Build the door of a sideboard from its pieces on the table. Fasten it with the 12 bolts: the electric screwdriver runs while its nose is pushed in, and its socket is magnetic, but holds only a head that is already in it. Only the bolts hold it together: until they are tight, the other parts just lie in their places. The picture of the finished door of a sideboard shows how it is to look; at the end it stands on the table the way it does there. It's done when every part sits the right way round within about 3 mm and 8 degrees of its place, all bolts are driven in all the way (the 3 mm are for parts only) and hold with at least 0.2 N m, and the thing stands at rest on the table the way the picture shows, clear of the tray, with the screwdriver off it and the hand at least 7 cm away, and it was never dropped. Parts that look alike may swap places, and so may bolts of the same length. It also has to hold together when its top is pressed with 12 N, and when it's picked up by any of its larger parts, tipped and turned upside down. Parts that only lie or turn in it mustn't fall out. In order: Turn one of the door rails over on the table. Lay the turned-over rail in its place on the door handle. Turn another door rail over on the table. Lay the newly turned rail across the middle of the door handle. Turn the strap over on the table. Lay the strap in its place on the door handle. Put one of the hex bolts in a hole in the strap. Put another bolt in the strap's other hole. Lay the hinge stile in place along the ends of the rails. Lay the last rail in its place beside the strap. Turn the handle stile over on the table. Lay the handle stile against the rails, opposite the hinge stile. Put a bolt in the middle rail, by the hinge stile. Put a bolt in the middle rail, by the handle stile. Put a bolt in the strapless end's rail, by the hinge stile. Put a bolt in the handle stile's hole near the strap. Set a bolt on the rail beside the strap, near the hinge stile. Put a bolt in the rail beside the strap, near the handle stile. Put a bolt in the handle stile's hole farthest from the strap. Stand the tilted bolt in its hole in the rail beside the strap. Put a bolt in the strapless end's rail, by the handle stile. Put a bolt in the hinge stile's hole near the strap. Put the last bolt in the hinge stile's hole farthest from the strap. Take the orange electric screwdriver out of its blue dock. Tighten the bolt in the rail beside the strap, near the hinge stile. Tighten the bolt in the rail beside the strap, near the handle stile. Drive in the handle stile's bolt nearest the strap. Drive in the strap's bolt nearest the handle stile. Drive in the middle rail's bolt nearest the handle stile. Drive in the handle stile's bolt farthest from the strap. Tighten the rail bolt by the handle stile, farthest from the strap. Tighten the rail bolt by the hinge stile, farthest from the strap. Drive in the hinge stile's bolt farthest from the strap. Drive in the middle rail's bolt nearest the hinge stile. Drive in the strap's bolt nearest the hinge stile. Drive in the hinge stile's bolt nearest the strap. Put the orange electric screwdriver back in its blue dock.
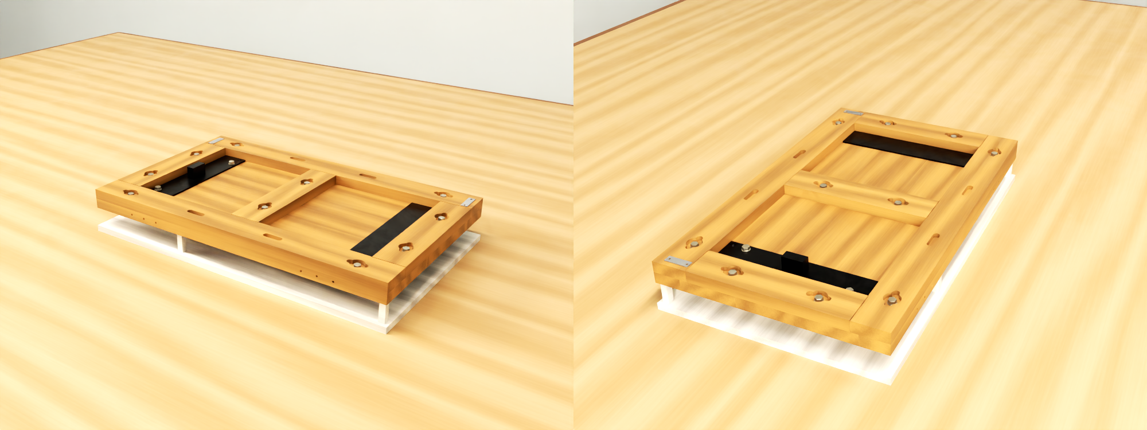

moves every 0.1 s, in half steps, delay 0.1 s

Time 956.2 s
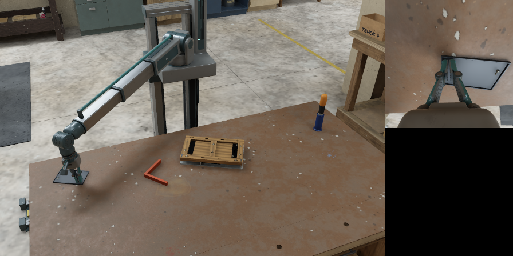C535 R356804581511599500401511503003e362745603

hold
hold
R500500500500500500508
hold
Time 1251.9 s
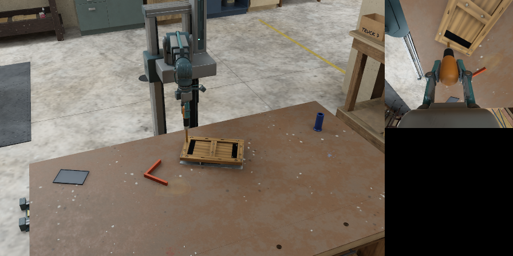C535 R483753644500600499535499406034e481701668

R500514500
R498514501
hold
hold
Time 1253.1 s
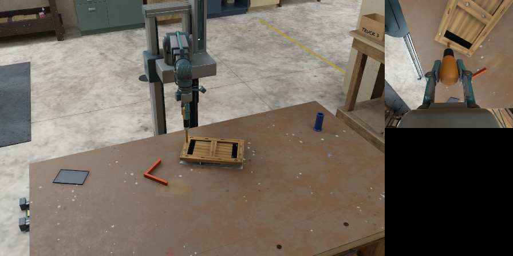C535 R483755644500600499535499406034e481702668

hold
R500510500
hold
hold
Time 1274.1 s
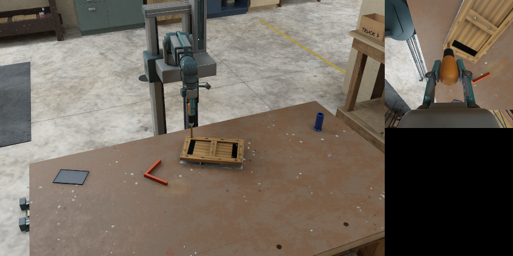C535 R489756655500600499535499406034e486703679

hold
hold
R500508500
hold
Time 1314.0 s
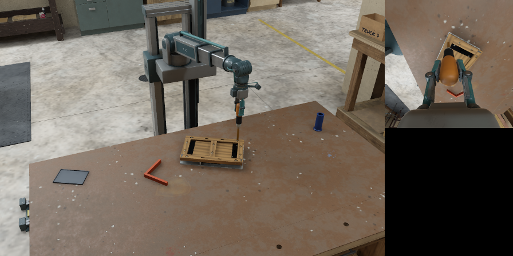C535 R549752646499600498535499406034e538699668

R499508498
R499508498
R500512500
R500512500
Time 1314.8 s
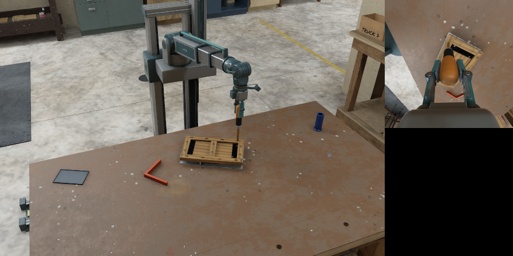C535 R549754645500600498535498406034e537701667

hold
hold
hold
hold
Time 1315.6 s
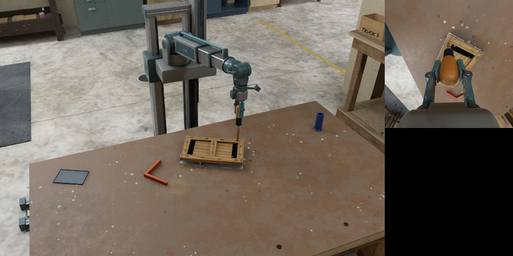C535 R549755645500600498535499406034e537701667

R500510500
hold
hold
hold
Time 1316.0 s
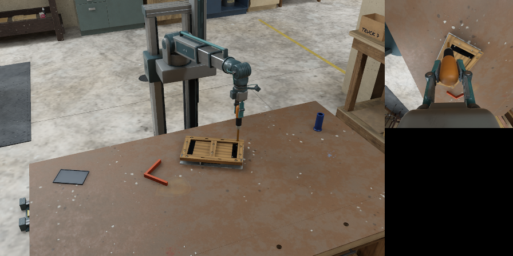C535 R549755645500600498535498406034e537702667

R500510500
hold
hold
hold
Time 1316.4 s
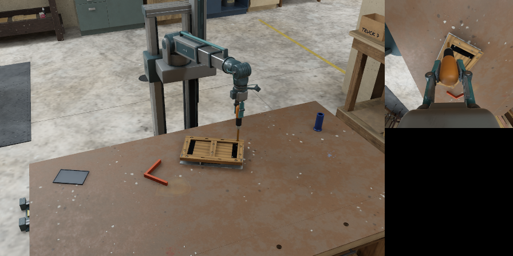C535 R549755646500600498535498406034e538702668

hold
hold
R500510500
hold
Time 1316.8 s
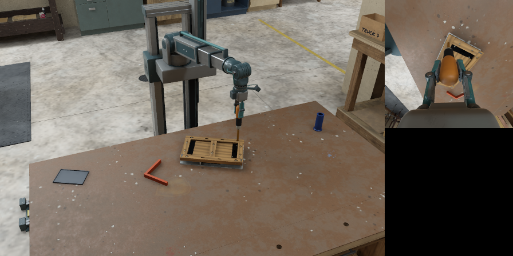C535 R549755646500600498535498406034e538702668

hold
R499510498
R500510500
hold
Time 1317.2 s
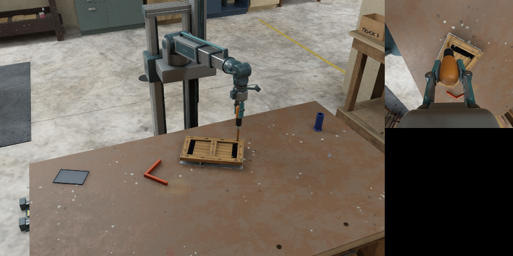C535 R549755646500600498535498406034e538702668

hold
hold
hold
hold
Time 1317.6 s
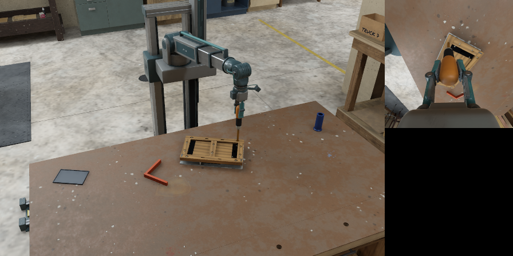C535 R549755646500600498535498406034e538702668

hold
R500510500
hold
R499510498
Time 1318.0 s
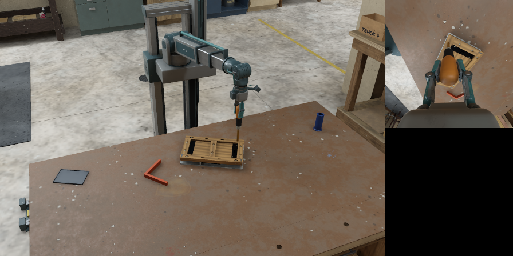C535 R549755646500600498535498406034e538702668

hold
R497510500
hold
hold
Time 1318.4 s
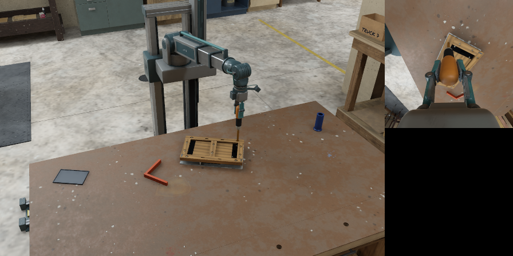C535 R549756645500600498535498406034e537702667

R500510500
hold
hold
R500510500
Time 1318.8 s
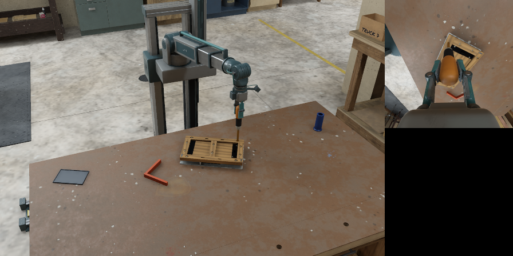C535 R549756646500600498535498406034e537702668

hold
hold
hold
hold
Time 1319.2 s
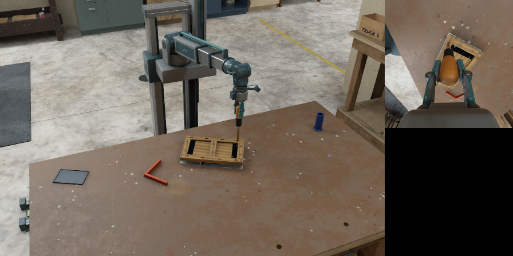C535 R549756646500600498535498406034e537702668

hold
hold
hold
hold
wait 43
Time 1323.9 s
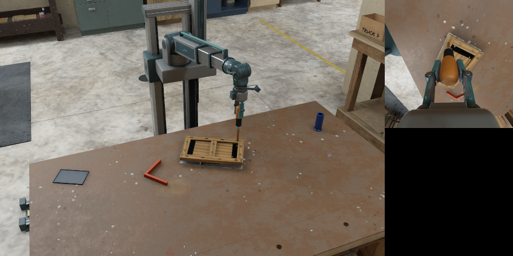C535 R549756646500600498535498406034e537702668

hold
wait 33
R499510498
hold
hold
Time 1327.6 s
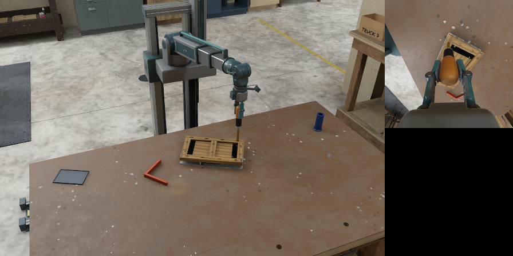C535 R549756645500600498535498406034e537702667

hold
hold
hold
hold
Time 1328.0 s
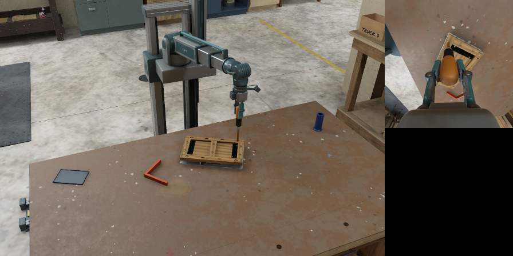C535 R549756645500600498535498406034e537702667

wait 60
R500500500
R502476499
R503450500
R506434500
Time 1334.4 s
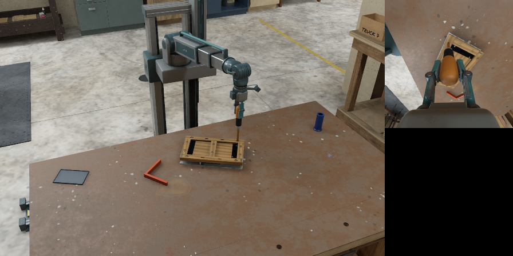C535 R549755645500600498535499406034e537701667

R519432507
R551446517
R584466528
R610480537
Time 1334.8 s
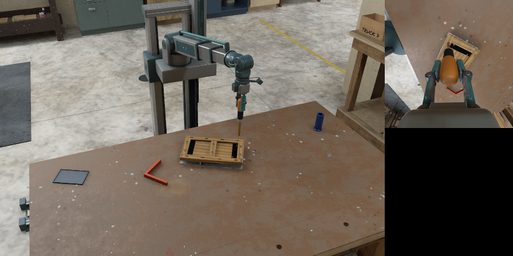C535 R552744646499600498534499406034e540693668

R620486542
R623488545
R623486545
R622486541
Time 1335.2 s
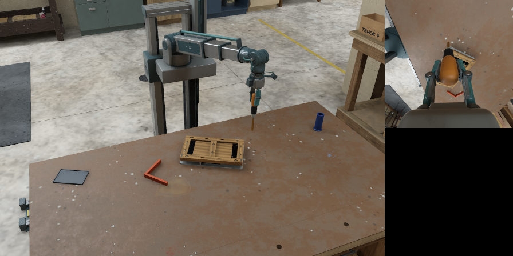C535 R571742653499600498534499406034e558690673

R625486539
R629488540
R631486546
R630484547
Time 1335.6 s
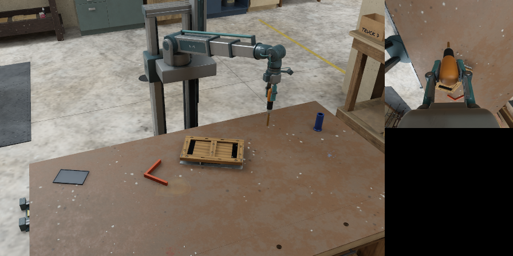C535 R592739660499600498534499406034e576688678

R627482544
R626484540
R627484539
R627486539
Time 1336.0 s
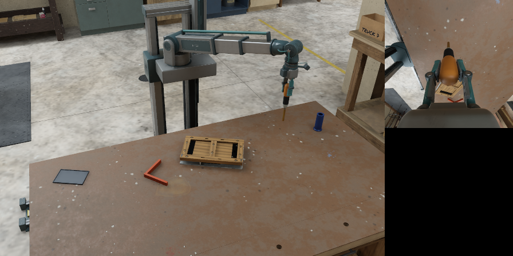C535 R614737668499600498534499406034e596685684

R629488540
R630488542
R630486542
R629482540
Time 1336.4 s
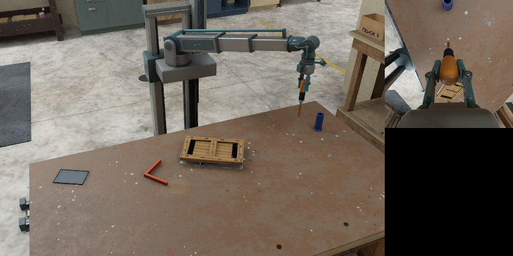C535 R636735674499600498534499406034e617684689

R626482540
R620484540
R604494535
R570510524
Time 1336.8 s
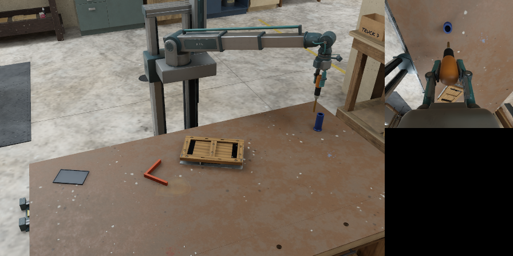C535 R658732681499600498534499406034e637681694

R537520513
R513516502
R503506500502500499500
hold
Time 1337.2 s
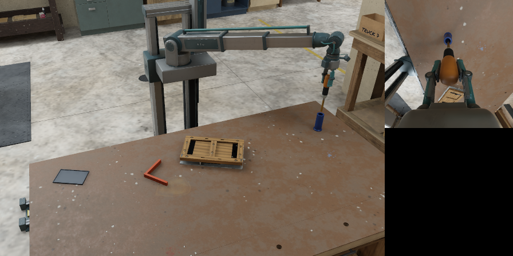C535 R667735684499600498534499406034e646683697

hold
hold
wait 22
R500506500
R498518501
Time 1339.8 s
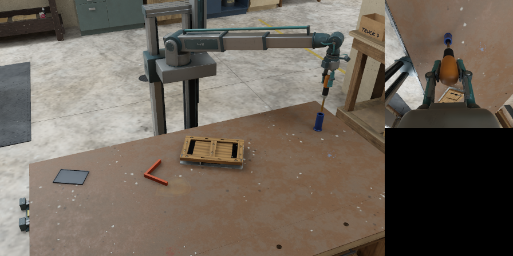C535 R667735684499600499534499406034e646683696

R497530503
R496536501
R496542501
R497548500
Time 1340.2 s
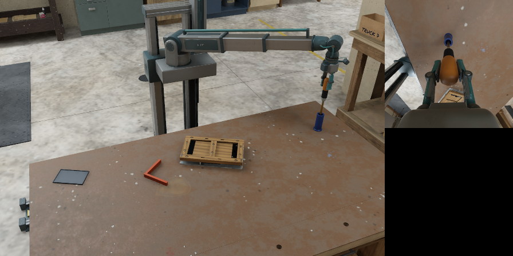C535 R667740685500600499534499406034e645687697

R497560500
R499570498499500498500
R499576498
R499572498
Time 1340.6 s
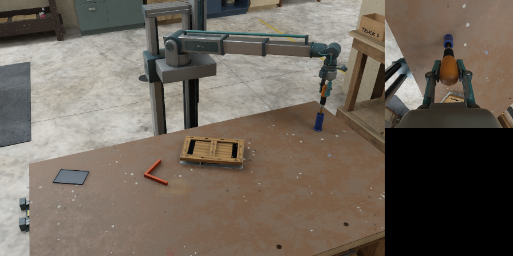C535 R666751684500600499535499406034e645696697

R500558500
R501542502
R501528502
R500522503
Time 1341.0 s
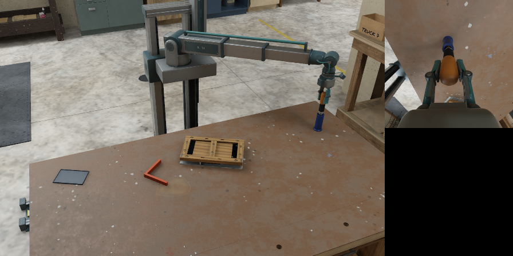C535 R666761684500600498535498406034e644706697

R498516501
hold
hold
hold
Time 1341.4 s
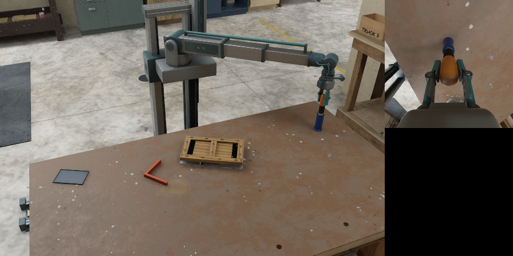C535 R667763685501600498535498406034e644708697

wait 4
R499502498500500503523
hold
hold
hold
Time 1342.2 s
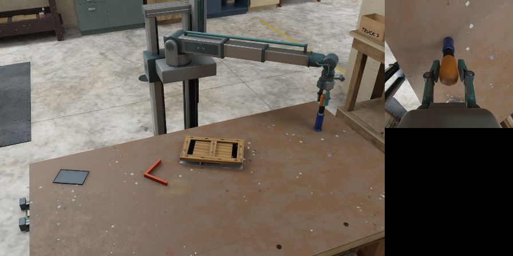C535 R666764684500600499535499406047e644709697

R500500500
hold
hold
R500486503
R500466503
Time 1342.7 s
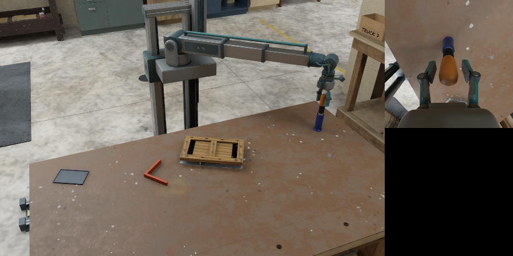C535 R666764684500600498535499406057e645709697

R500442503
R500424500
R502414499
R502408499499500498500
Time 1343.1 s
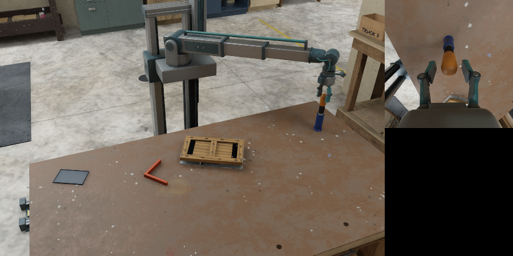C535 R666756685500600498535499406057e645702697

R502420499
R500436500
R500462500
R500480500
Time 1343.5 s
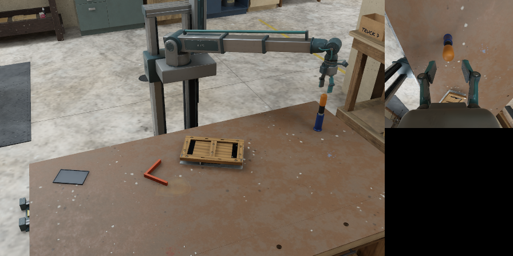C535 R666741685501600498535498406057e645688697

hold
hold
hold
hold
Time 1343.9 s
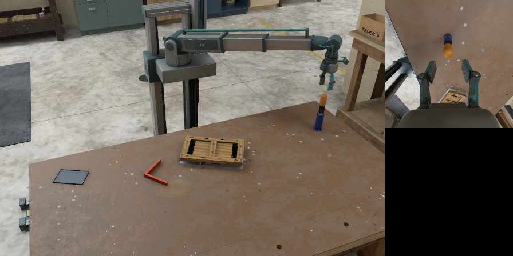C535 R666739685501600498535498406057e645687697

hold
hold
hold
hold
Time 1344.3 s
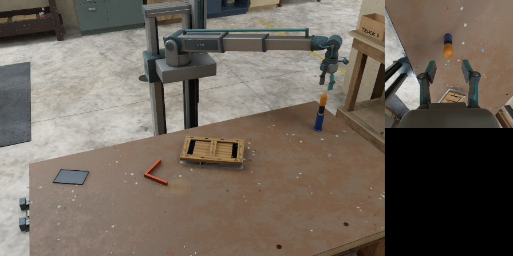C535 R666739685500600498535498406057e645687697

hold
hold
hold
hold
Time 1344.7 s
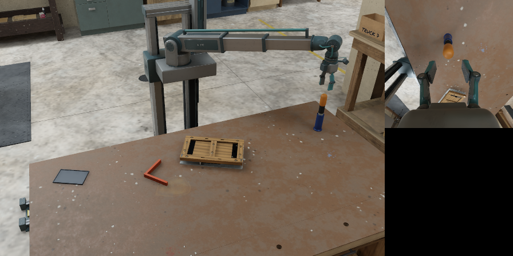C535 R666739685500600498535498406057e645687697

done
